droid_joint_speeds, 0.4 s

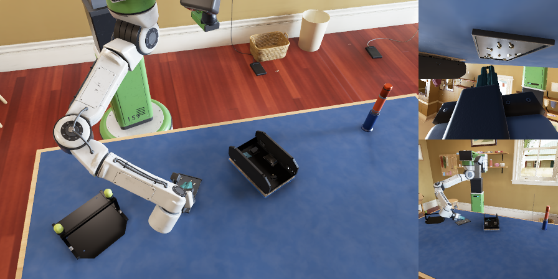R joints 57 74 -116 95 130 -78 53, 652 3 812, -61 59 -53, -55 -80 -25, 5. Torso joints 443. Base. Camera 1274 -228 1819, -59 30 -75, 45 89 0

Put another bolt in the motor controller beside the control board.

[0.11, -0.01, 0.09, 0.45, -0.43, 0.22, -0.69, 1.00, -0.004, 0.000, 0.000, 0.000]
